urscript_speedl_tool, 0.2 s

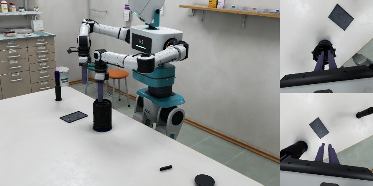R -324 591 1762, 0 100 0, -8 0 100, 17. L -200 632 1576, -1 100 0, -6 0 100, 13. Base. Camera 805, 1 35 94, 100 -4 0

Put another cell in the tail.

speedl(in_tool([0.000, 0.000, 0.000, 0.00, 0.00, 0.00]), a=5) # right
rq_move(221) # right
speedl(in_tool([-0.004, 0.001, 0.001, 0.00, 0.00, 0.00]), a=5) # left
rq_move(201) # left
set_base([0.000, 0.000, 0.00])
